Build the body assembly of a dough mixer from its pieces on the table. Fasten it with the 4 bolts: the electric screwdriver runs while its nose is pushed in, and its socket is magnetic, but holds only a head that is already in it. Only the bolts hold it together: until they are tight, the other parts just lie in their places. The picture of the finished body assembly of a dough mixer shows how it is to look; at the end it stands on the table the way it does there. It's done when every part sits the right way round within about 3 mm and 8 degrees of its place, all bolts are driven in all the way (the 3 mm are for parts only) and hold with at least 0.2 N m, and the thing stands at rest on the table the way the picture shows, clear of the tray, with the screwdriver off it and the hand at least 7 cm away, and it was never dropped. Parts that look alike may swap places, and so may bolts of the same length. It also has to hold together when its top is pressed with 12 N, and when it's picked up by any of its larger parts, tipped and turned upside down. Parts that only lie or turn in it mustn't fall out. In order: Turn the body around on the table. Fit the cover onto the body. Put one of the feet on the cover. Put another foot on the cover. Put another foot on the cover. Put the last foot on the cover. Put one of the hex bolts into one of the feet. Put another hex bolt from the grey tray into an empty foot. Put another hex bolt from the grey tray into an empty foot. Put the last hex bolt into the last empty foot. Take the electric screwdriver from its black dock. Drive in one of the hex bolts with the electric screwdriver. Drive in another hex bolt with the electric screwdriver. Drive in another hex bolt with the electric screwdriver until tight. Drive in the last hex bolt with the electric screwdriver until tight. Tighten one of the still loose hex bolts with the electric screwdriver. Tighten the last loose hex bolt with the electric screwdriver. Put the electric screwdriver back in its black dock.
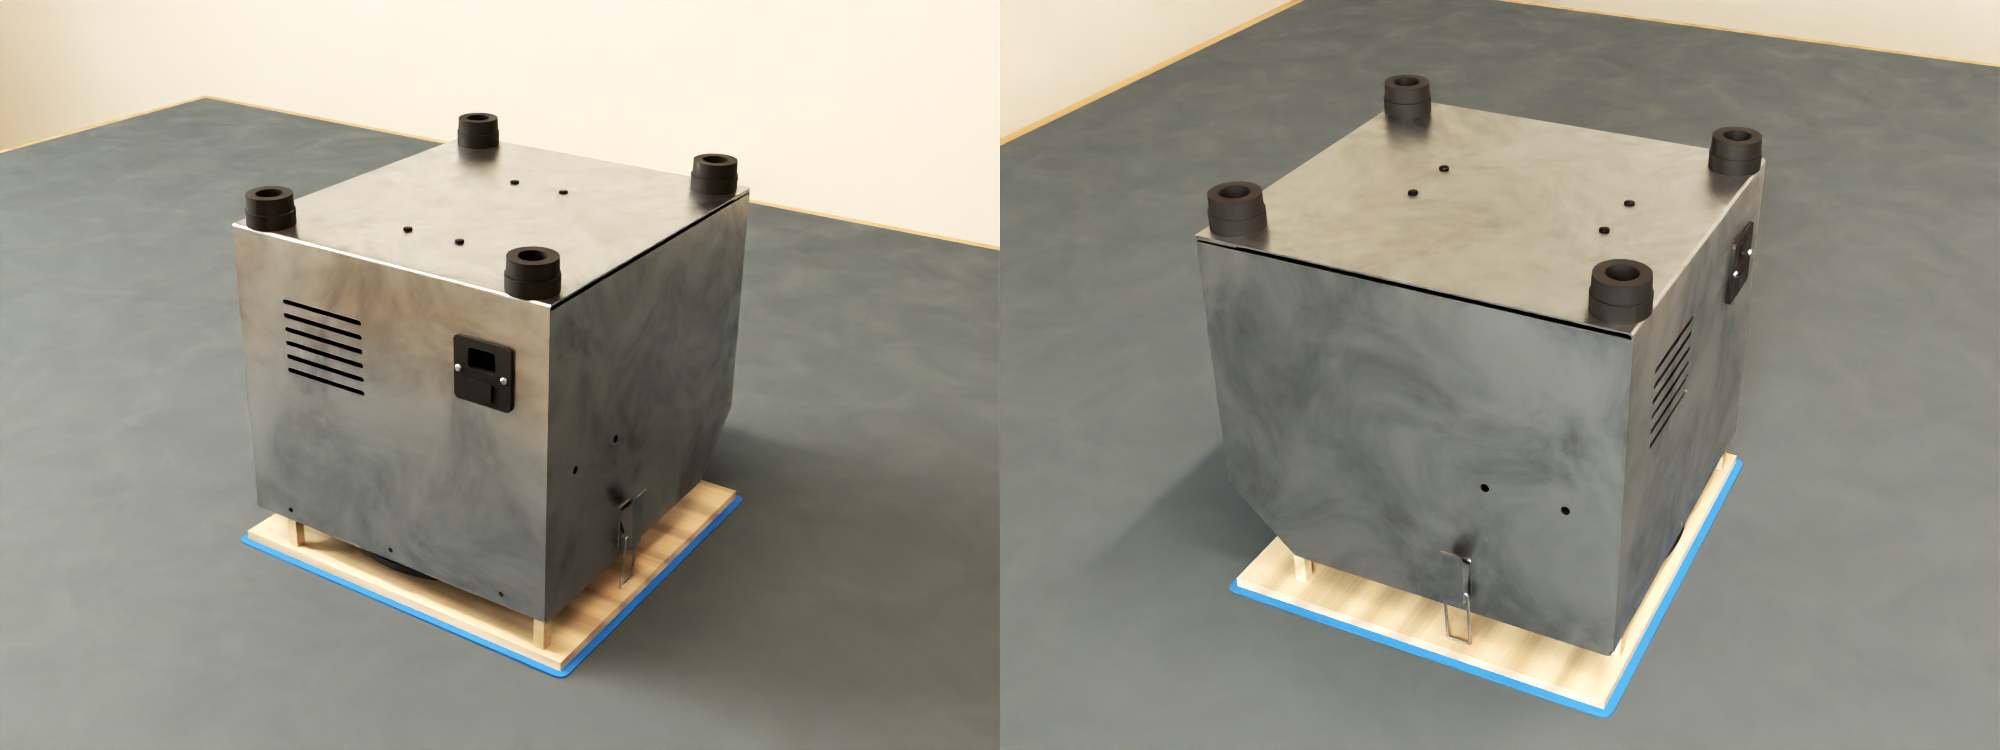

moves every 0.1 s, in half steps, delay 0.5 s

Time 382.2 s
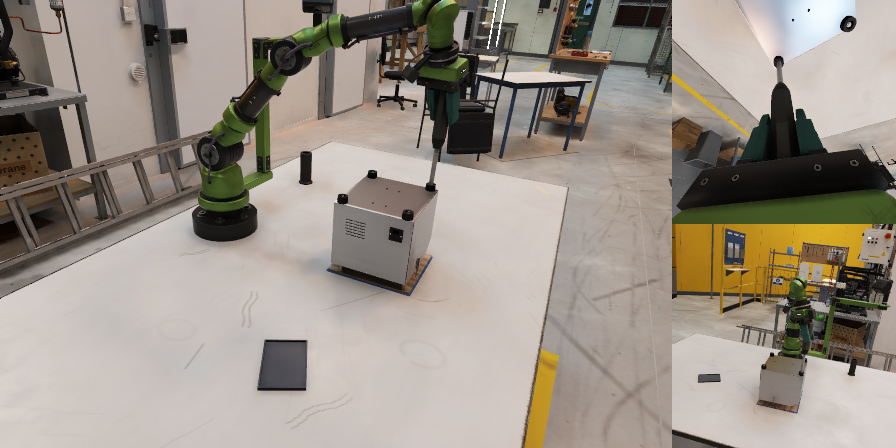C527 R558553494524593527426500567033e473525500

hold
hold
hold
hold
hold
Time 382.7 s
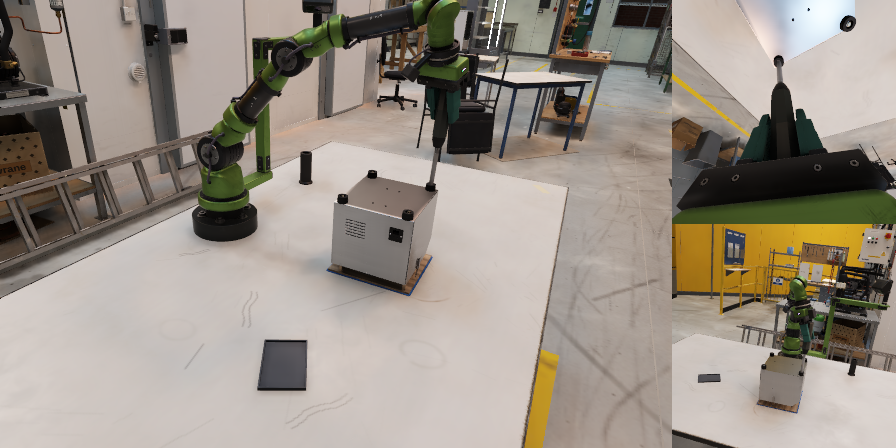C527 R558553494524593527426500567033e474525500

hold
hold
hold
R501506498
R501508498
